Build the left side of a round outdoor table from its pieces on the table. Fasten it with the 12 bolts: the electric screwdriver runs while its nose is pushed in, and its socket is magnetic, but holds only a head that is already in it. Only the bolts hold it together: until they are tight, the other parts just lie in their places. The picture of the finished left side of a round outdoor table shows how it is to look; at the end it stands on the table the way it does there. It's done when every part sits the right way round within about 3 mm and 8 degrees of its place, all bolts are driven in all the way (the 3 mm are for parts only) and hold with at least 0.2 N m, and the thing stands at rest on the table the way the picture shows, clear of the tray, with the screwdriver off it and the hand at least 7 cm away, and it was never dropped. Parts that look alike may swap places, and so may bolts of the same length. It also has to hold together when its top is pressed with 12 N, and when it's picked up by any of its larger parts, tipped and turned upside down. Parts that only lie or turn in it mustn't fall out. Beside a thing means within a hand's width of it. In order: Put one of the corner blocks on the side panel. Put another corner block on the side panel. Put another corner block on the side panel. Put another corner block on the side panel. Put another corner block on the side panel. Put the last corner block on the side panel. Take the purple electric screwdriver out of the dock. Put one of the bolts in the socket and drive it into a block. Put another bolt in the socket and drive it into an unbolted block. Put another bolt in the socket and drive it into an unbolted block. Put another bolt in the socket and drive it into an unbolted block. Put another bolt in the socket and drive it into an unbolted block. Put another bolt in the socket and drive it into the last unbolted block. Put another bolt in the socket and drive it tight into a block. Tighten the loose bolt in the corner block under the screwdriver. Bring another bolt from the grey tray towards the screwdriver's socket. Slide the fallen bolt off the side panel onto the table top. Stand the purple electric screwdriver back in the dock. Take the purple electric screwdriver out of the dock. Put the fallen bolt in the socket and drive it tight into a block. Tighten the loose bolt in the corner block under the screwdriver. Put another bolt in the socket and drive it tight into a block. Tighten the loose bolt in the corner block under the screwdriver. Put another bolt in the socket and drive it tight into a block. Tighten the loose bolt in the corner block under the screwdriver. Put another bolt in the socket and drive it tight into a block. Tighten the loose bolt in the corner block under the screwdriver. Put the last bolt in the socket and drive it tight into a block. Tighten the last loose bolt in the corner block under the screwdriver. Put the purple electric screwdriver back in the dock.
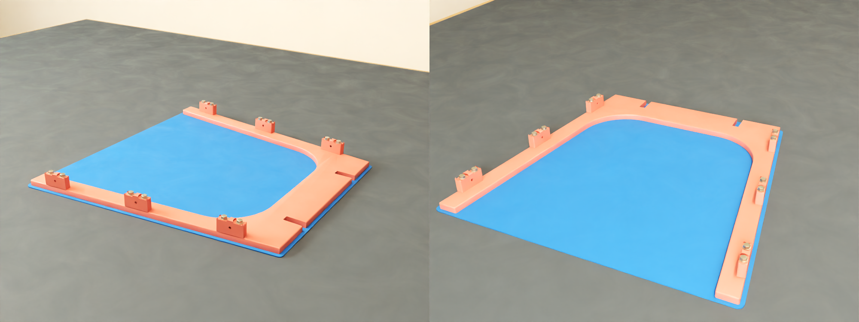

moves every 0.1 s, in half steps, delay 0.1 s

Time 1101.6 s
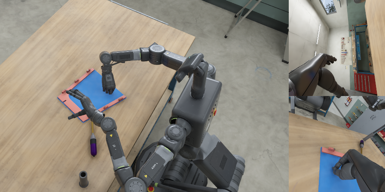C553 R498903549501600499528499404000t513542625i517551625m506544573r490540565l479539558e563850585 L452826469406533510508548413096t515512623i521394624m504393625r487393621l473399604e529832371

R511500512i501491497m500500497r500500497
R512500510500496500500t501501499i499501500r500500498
R512500510m500500499
R512498510500496500500t504500500m500500501r500500501l500500501
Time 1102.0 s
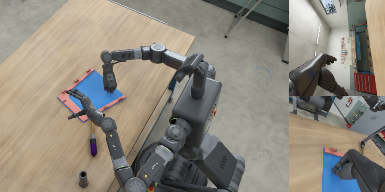C553 R500903551501600499529499404000t512543624i517548624m506544571r490541563l479539557e564850587 L452826469406533510508548413096t515512623i521394624m504393625r487393621l473399604e529832371

R512498510m500500502r500500502l500500502
R511498509500498500500m500500503r500500502
R511498509500498500500r500500502l501500502
R510498510m500500501r500500501l501500501
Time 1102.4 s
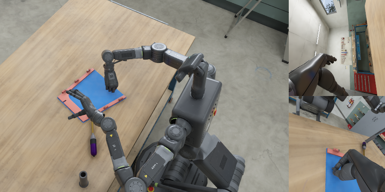C553 R502903553501600499531499405000t513540625i517548625m506544572r490540564l478539558e565850589 L452826469406533510508548413096t515512623i521394624m504393625r487393621l473399604e529832371

R510498510500496500500
R510500510
R510498510t502515496i502490496m500500499r500500499l500500499
Rt501504500i499502501
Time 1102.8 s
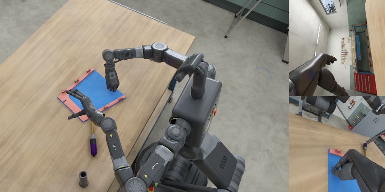C553 R504903555501600499533499406000t514540625i517548625m506544573r490540565l479539559e566850590 L452826469406533510508548413096t515512623i521394624m504393625r487393621l473399604e529832371

Ri499503501
hold
Rt504502499m500500501r500500501l500500501
Rt503507497i501494498m500499500r499500500l500500501
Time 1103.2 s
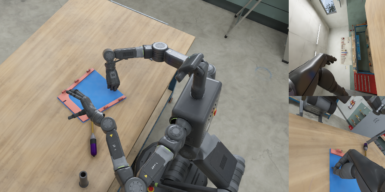C553 R504903556501600499533499406000t513542625i517551625m506544572r490540564l479539558e567850590 L452826469406533510508548413096t515512623i521394624m504393625r487393621l473399604e529832371

Rm500500499r500500499l500500499
Rt502510497i502490497m500500497r500500497l500500497
Rt502510496i502489496m500500497
Rt502509497i501491497m500500497r500500497l501500498
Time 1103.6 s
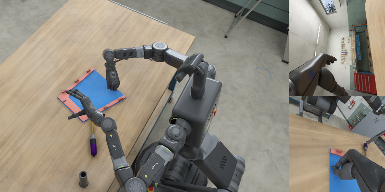C553 R504903556501600499533499406000t514543624i517551625m506544572r490540564l479539557e567850590 L452826469406533510508548413096t515512623i521394624m504393625r487393621l473399604e529832371

Rt502500500i499502500m500500498r500501498l500501499
Rm500500501r500501500l500500501
Rm500500503r500500503l500500502
Rm500500504l500499503
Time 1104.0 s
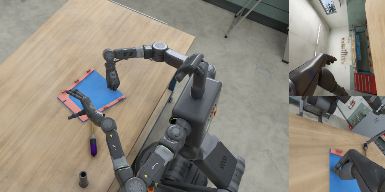C553 R504903556501600499533499406000t511542624i517547624m506544569r490541561l479540556e567850590 L452826469406533510508548413096t515512623i521394624m504393625r487393621l473399604e529832371

Rr500499503
Rm500500502r500500502l500500502
hold
Rm500500501r500500501
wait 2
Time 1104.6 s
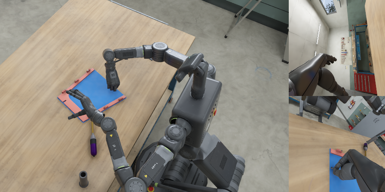C553 R504903556501600499533499406000t513541625i517548624m506544574r490540565l479539559e567850590 L452826469406533510508548413096t515512623i521394624m504393625r487393621l473399604e529832371

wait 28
R506498502
R508498506
R511500509
R511498509
R511498509m500500499
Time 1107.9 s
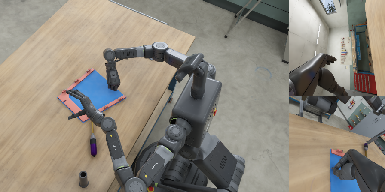C553 R505903556501600499533499406000t513540625i517548625m506544574r490540566l479539559e568851591 L452826469406533510508548413096t515512623i521394624m504393625r487393621l473399604e529832371

R510498510
R511500509m500499500
R511500509m500499500
R511498509m500500501
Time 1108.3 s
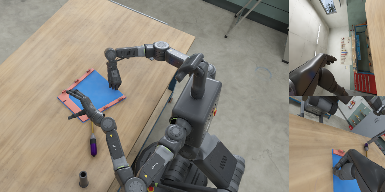C553 R507903558501600499533499406000t514540625i517548625m506544573r490540566l479539559e569851593 L452826469406533510508548413096t515512623i521394624m504393625r487393621l473399604e529832371

R510498510
R511500509
R509500508
R509500508
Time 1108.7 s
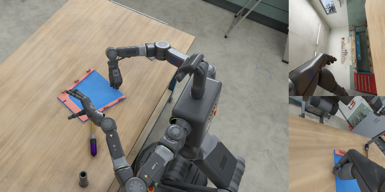C553 R508903560501600499533499406000t514540625i517548625m506543574r490540566l479539559e571851595 L452826469406533510508548413096t515512623i521394624m504393625r487393621l473399604e529832371

R508498506
R508500506
R508500506
R509498508
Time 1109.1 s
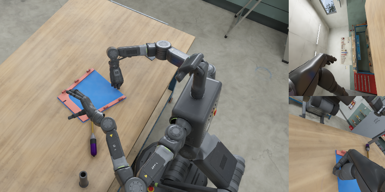C553 R510903561501600499533499406000t514540625i517548625m506543574r490540566l479539559e572851596 L452826469406533510508548413096t515512623i521394624m504393625r487393621l473399604e529832371

R511498509
R511498509500502500500
R511496509500504500500
R510496510499504502500
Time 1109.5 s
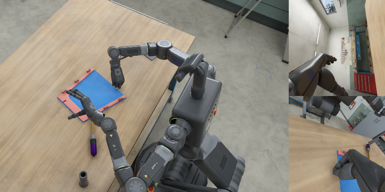C553 R511903562501600500533499406000t514540625i517548625m506543574r490540566l479539559e574852597 L452826469406533510508548413096t515512623i521394624m504393625r487393621l473399604e529832371

R511498509499504502500
R511500509500504500500e510494510
R511500509
R510498510500504500500
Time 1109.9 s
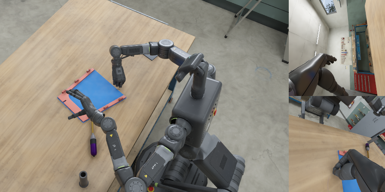C553 R512903564500600499531499405000t514540625i517548625m506543574r490540566l479539559e576851599 L452826469406533510508548413096t515512623i521394624m504393625r487393621l473399604e529832371

R511496509
R511496509500504500500
R510498510
R510498510500504500500
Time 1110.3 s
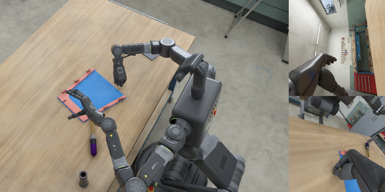C553 R514903566501600499528499404000t514540625i517548625m506543574r490540566l479539559e578851601 L452826469406533510508548413096t515512623i521394624m504393625r487393621l473399604e530832371

R511498509
R511498509500504500500
R509500508500504500500
R509500508
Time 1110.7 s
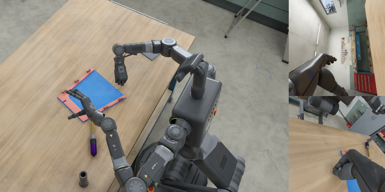C553 R516903568501600499526499403000t514540625i517548625m506543574r490540566l479539559e580851603 L452826469406533510508548413096t515512623i521394624m504393625r487393621l473399604e530832371

R511498509500504500500
R511498509
R511498509499504502500
R511500509
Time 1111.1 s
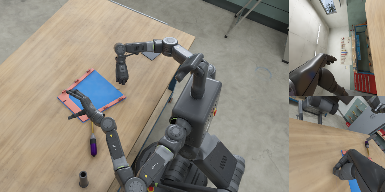C553 R517903569501600500523499403000t514540625i517548625m506543574r490540566l479539559e583851604 L452826469406533510508548413096t515512623i521394624m504393625r487393621l473399604e530832371

R510498510500504500500
R510498510
R510498510500504500500
R511498509500504500500
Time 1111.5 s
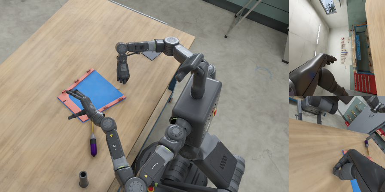C553 R519903571501600499521499402000t514541625i517549625m506543574r490540566l479539559e585851606 L452826469406533510508548413096t515512623i521394624m504393625r487393621l473399604e530832371

R511498509500504500500
R511498509
R511498509500502500500
R511496509500504500500
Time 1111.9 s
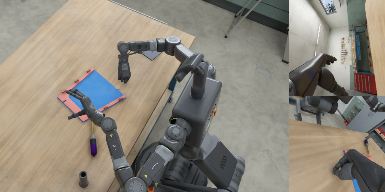C553 R521903573501600499519499402000t514541625i517549625m506543574r490540566l479539559e587852607 L452826469406533510508548413096t515512623i521394624m504393625r487393621l473399604e529832371

R510496510
R510498510500504500500
R511498509500504500500
R511498509
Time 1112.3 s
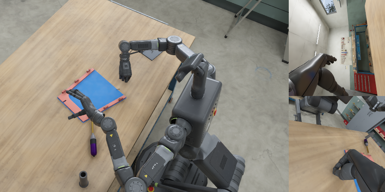C553 R522903574501600499517499401000t514541625i517549625m506543574r490540566l479539559e589851608 L452826469406533510508548413096t515512623i521394624m504393625r487393621l473399604e529832371

R511498509499504502500
R511498509
R511498509500504500500
R509498508
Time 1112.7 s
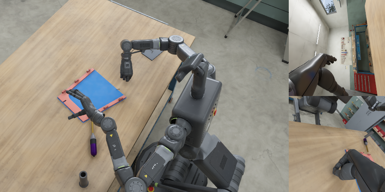C553 R524903576500600499514499401000t514541625i517549625m506543574r490540566l479539559e592852610 L452826469406533510508548413096t515512623i521394624m504393625r487393621l473399604e529832371

R508500509500504500500
R508500506
R505498504
hold
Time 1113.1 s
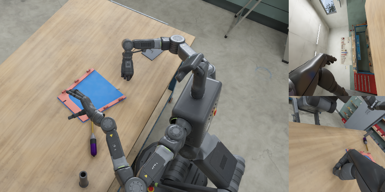C553 R525903578501600499512499401000t514541625i517549625m506543574r490540566l479539559e594852610 L452826469406533510508548413096t515512623i521394624m504393625r487393621l473399604e529832371

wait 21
Rt501503499
hold
Rt501504499i500499500
Rm500500499
Rt502507498i501495498r500500499l500500499
Rt502512496i502490496m500500497r500500497l500500497
Rt502513496i502489496m500500497
